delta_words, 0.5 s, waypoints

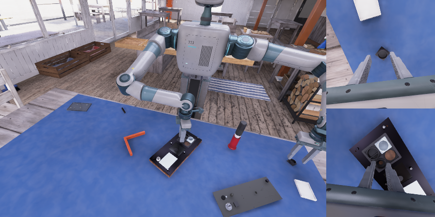R 139 683 618, 1 100 1, 6 0 -100, 30. L 750 684 492, 1 100 0, -92 0 39, 55. Base. Camera 726, 3 61 79, 100 -4 0

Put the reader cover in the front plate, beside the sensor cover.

R left 1 down 6 away 1 tipright 2 close 10 L right 0 B500500500
